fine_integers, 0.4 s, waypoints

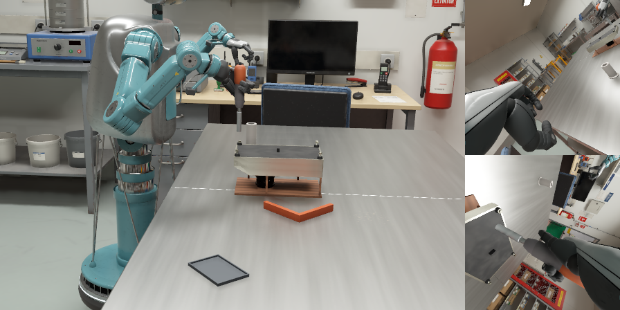R 472 -492 1040, 86 -29 -43, 27 96 -11, 0, tips 65 96 79, 21 31 73, 6 32 71. L 401 420 1012, 35 -24 -91, -74 52 -43, 15, tips 17 -25 106, 17 -68 108, 7 -44 74. Base. Camera 518 -2195 1323, -6 96 -26, 100 7 2
47218,-49227,103952,2079,20185,-2793,0,6470,9645,7933,2092,3136,7257,565,3152,7066,40104,41967,101240,-13309,25573,-5694,1535,1725,-2545,10641,1733,-6797,10765,653,-4363,7427,0,0,0

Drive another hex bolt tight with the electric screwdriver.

47415,-57460,103692,2107,20071,-2748,0,6379,9622,7953,2181,3190,6527,493,3566,5978,40092,42017,101180,-13314,25570,-5699,1554,1722,-2515,10623,1745,-6721,10805,655,-4372,7368,0,-17,0
